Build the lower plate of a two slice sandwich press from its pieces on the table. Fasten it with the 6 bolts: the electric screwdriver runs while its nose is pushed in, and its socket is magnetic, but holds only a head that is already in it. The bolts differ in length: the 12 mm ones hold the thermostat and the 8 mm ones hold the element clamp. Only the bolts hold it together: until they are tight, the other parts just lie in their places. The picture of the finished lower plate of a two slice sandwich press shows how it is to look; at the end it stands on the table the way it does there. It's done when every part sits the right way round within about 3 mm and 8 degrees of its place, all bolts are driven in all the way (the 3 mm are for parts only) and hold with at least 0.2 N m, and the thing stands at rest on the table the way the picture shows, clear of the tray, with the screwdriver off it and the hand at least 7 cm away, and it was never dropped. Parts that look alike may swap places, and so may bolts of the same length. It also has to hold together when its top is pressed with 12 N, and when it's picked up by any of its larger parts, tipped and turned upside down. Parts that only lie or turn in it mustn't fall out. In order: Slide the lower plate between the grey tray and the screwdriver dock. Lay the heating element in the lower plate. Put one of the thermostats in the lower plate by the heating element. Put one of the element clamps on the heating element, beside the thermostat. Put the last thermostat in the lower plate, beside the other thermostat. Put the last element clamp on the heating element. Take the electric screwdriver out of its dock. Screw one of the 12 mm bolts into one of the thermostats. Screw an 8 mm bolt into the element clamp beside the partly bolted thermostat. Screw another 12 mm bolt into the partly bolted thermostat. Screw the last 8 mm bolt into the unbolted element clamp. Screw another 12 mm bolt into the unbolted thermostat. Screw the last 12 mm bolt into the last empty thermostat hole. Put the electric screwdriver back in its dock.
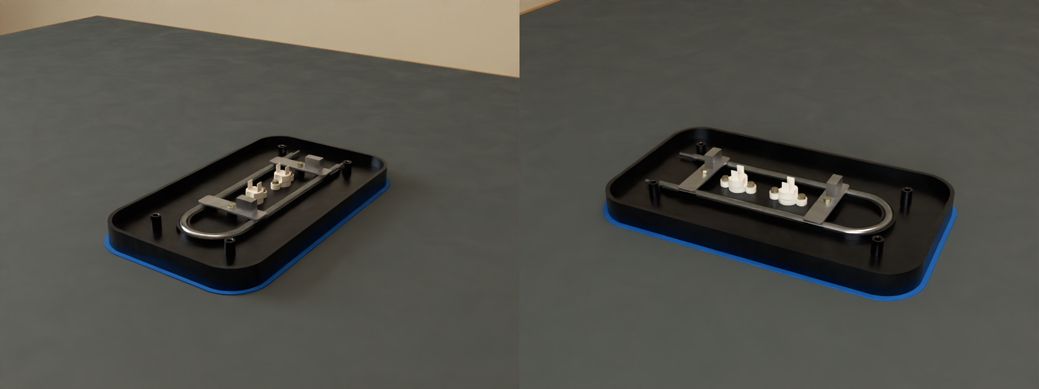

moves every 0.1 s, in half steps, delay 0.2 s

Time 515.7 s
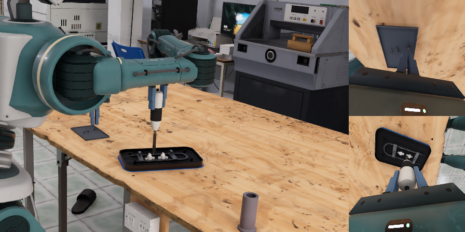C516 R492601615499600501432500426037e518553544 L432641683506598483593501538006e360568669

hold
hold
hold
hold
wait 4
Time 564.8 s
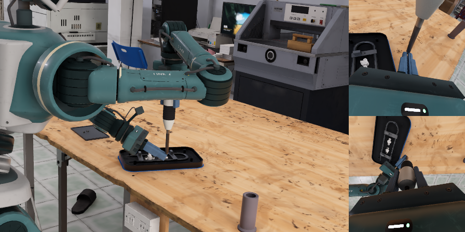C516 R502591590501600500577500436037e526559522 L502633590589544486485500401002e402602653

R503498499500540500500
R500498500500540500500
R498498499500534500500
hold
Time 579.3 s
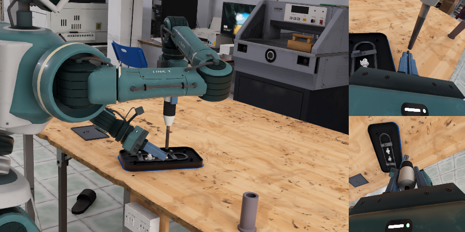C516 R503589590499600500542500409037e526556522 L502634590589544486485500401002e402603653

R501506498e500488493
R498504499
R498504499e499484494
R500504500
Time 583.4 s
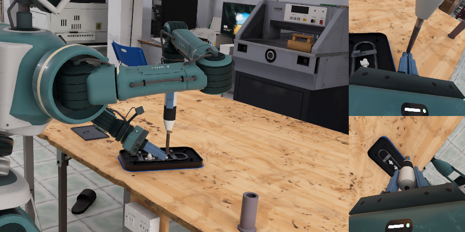C516 R503592590499600500485500401037e526551519 L502634590589544486485500401002e402603653

Re502534508
hold
R500500500500500500500
hold
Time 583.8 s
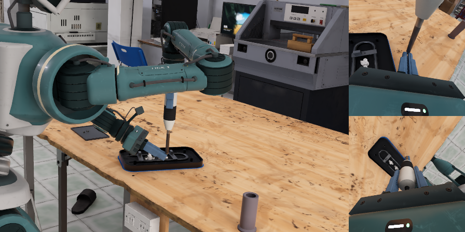C516 R503592590499600500484500401037e526554520 L502633590589544486485500401002e402603653

hold
hold
hold
hold
R500500500500502500500
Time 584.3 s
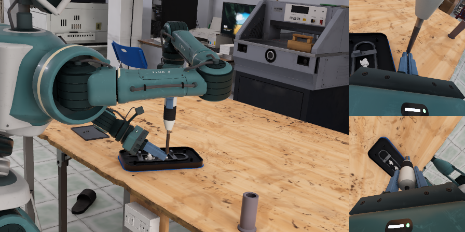C516 R503592590499600500484500401037e526556520 L502634590589544486485500401002e402603653

R500500500500516500500
R498500499500532500500
R498500499500540500500
R499500497500540500500
R501500498500540500500
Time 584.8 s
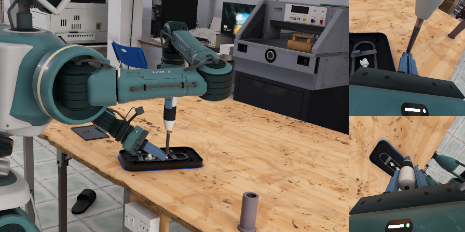C516 R503592590499600500470500405037e526555520 L502634590589544486485500401002e402603653

R503500499500540500500
R502500501500540500500
R500500500500538500500
R498500499501524498500
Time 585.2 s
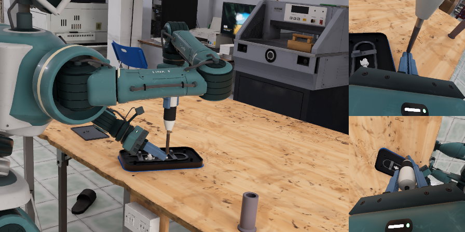C516 R503592589499600500444500417037e526555520 L502634590589544486485500401001e402603653

hold
hold
hold
Re501516506
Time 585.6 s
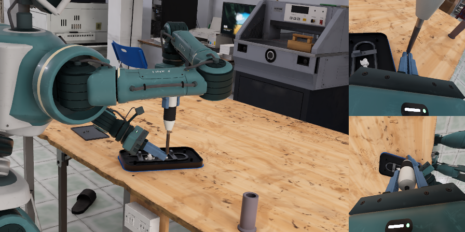C516 R503592589499600501432500427037e526555520 L502634590589544486485500401002e402603653

R500500500500500500500 Le498500499
Re501506503
Le501506503
Re498492499
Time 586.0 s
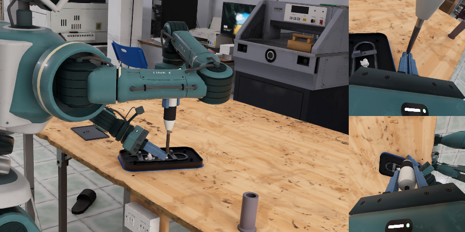C516 R503592589499600501432500426037e526557520 L502634590589544486485500401002e402602653

Le502508504
hold
hold
hold
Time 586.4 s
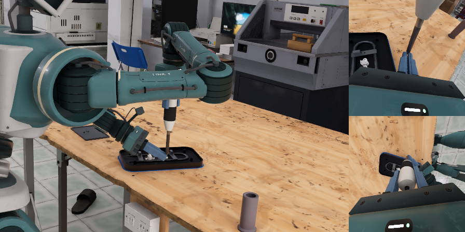C516 R503592589499600501432500426037e526557520 L502633590589544486485500401002e403604653

R500500500500508500500
R497500501500522500500
R497500501500534500500
R498500499500540500500
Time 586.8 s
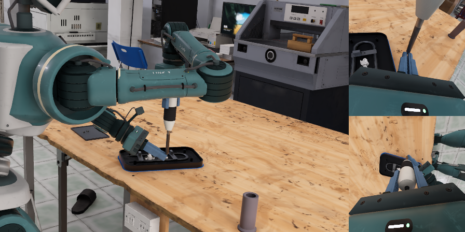C516 R503592589499600501429500429037e526556520 L502634590589544486485500401002e402603653

R502500497500542500500
R503500499500540500500
R502500501500540500500
R499500502498540499500
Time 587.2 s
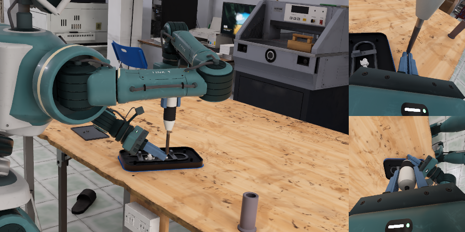C516 R503592589498600501412499452037e526556520 L502634590589544486485500401002e402603653

R498500499501532498500
R498500499501518498500
hold
hold
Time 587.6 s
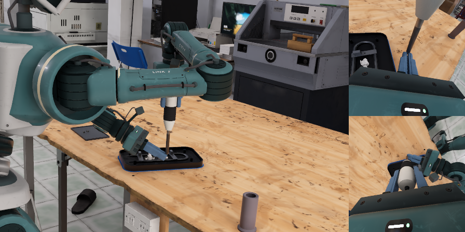C516 R503592589499600501403499475037e526555520 L502634590589544486485500401002e402603653

hold
Re501520506
hold
hold
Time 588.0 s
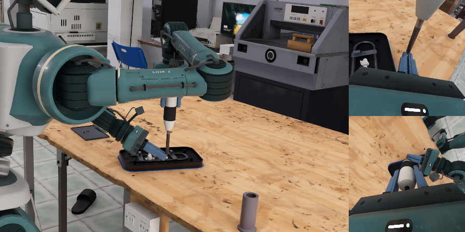C516 R503592589499600501403499477037e526555520 L502634590589544486485500401002e402603653

hold
hold
hold
hold
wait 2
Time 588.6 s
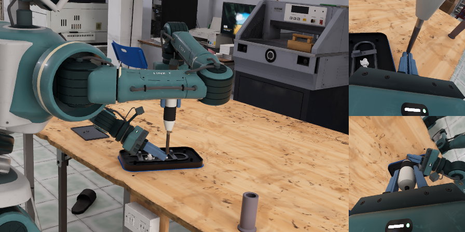C516 R503592589499600501403499477037e526558520 L502634590589544486485500401002e402602653

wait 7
R500500500500490500500
R499502502500474500500
R500502500500462500500
R501500498500458500500
R501500498500460500500
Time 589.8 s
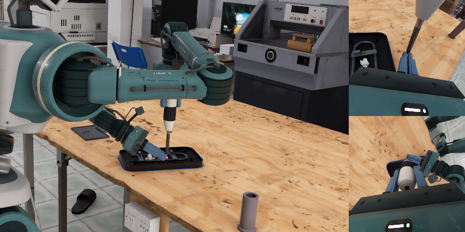C516 R503592589499600501406499465037e526558521 L502634590589545486485500401002e402602653

R502500501500460500500
R502500501498460499500
R502500501500460500500
R500502500501470498500
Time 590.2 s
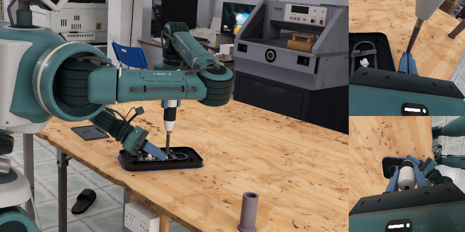C516 R503592589498600501421499439037e526559520 L502634590589544486485500401001e402602653

hold
hold
hold
R500500500
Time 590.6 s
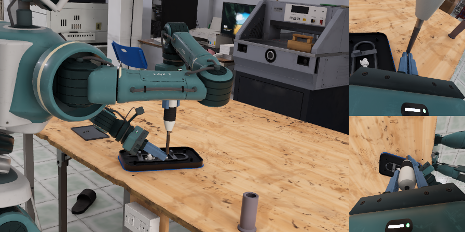C516 R503592589499600501432500426037e526559521 L502634590589545486485500401002e402602653

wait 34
R500496500
R500490500
R500484500e500484500
R500480500
R500484500e499480497
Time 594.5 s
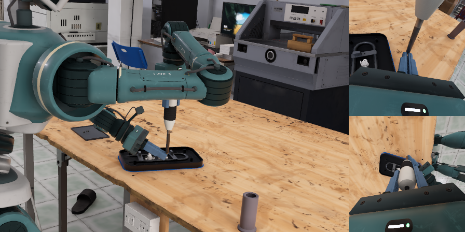C516 R503591589499600501432500427037e526559521 L502633590589544486485500401002e402602653

R500492500
hold
hold
L500502500
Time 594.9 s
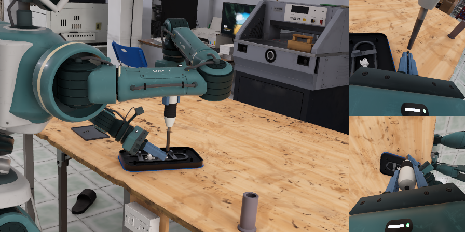C516 R503589589499600501432500427037e526555520 L502633590589544486485500401002e402603653

hold
hold
hold
hold
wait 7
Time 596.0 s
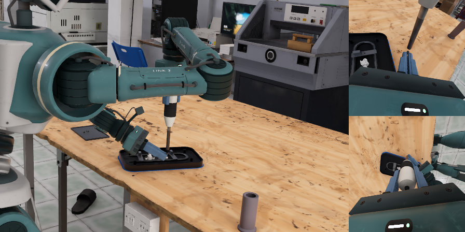C516 R503589589499600501432500427037e526555521 L502634590589544486485500401002e402602653

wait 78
R498502499
R498506499e501492496
R498508499
R500506500e501486496 L498498499
R500508500 Le502502501
R499504502e498494499
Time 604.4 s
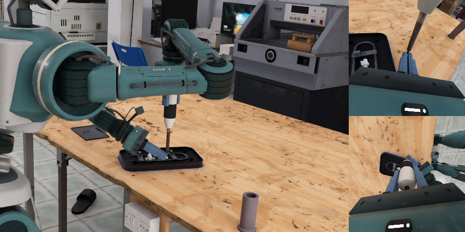C516 R503590589499600501432500427037e526554520 L502633590589544486485500401002e402602652

R497504501
R497498501
R498498499 L498498499
hold
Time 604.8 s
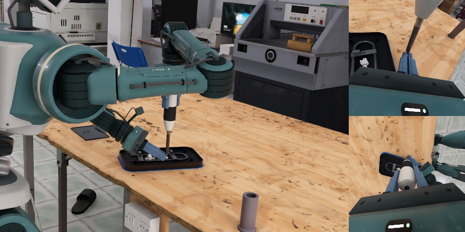C516 R503592589499600501432500427037e526554519 L502634590589544486485500401002e402603653

hold
R500498500
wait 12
R498498499
R497498501
R496498499
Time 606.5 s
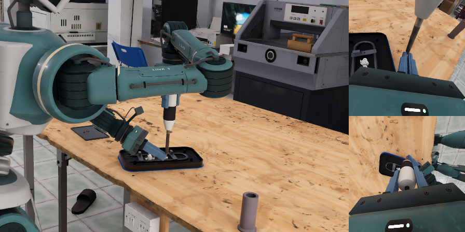C516 R503592589499600501432500427037e526553519 L502633590589544486485500401002e402603653

R497498498
L500500500
R502498497500502500500
R504498498500514500500
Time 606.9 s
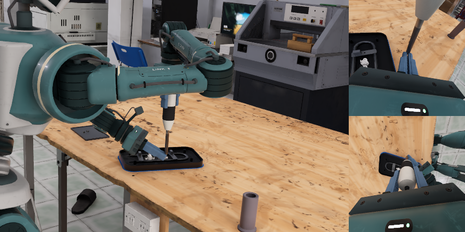C516 R502592589499600501432500427037e526553519 L502633590589544486485500401002e402603653

R503498499500530500500
R502498501500538500500
R501498503500540500500
R498498503500540500500
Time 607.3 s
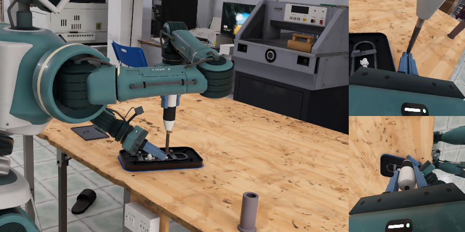C516 R503592589499600501425500434037e526553519 L502633590589544486485500401002e402603653

R496498502500540500500
R496498499500540500500
R498498496500538500500
R499498497500526500500
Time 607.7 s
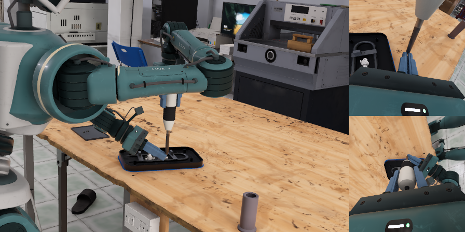C516 R502592589499600501409500459037e526553519 L502633590589544486485500401002e402603653

hold
hold
hold
Re500528507
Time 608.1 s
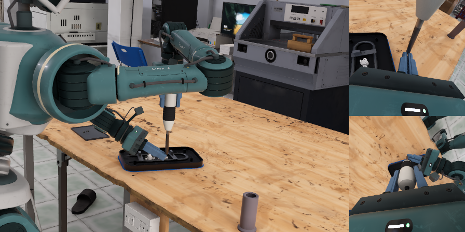C516 R502592589499600501403500477037e526553519 L502633590589544486485500401002e402603653

Le500500500
Re501514503
hold
hold
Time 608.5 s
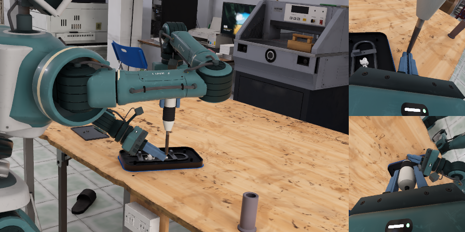C516 R502592589499600501403499476037e526556520 L502634590589544486485500401002e402604653

hold
hold
hold
hold
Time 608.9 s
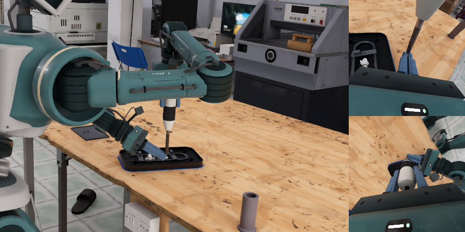C516 R502592589499600501403500476037e526556520 L502633590589544486485500401002e402603653

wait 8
R500498500499498502500
R499498502499486502500
R497498501500470500500
R498498499500460500500
R499500497500460500500
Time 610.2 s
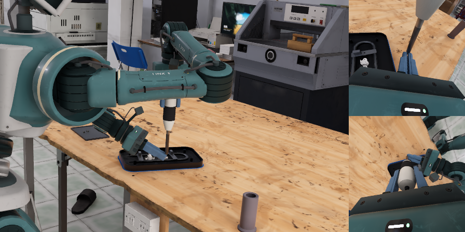C516 R502592589499600501404499473037e526557520 L502634590589544486485500401002e402604653

R503500499499460502500
R503500502500460500500
R502498501500460500500
R497496501498462499500
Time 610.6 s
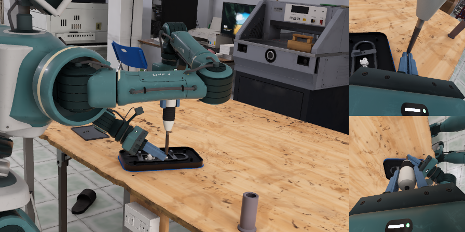C516 R502592589499600501416500446037e526557520 L502634590589544486485500401002e402604653

R497496501500474500500
hold
hold
hold
